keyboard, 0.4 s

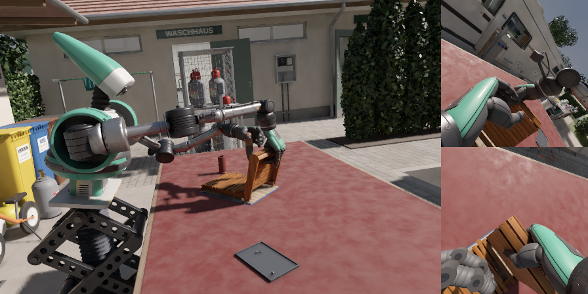R 158 338 1159, -43 86 26, 83 49 -27, 0, tips 30 42 122, 21 52 125, 4 46 124, -11 42 119, -27 84 110. L 115 252 1210, 7 15 -99, -100 -5 -8, 28, tips 16 -24 124, 21 -67 125, 4 -67 125, -12 -68 121, -28 -70 110. Base. Camera 481, -2 22 97, 100 9 0

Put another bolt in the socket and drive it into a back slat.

L> x2
